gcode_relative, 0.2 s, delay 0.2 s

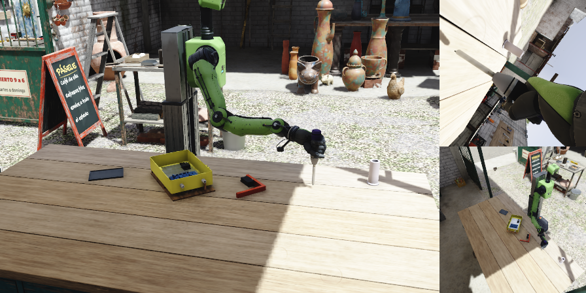R 669 -607 934, 43 -90 -11, 89 44 -11, 0, tips 36 63 103, 20 35 71, 5 34 70, -9 30 66. Base. Camera 735 -2218 1590, -26 89 -37, 96 26 -3

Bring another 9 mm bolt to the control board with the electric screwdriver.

G4 P0
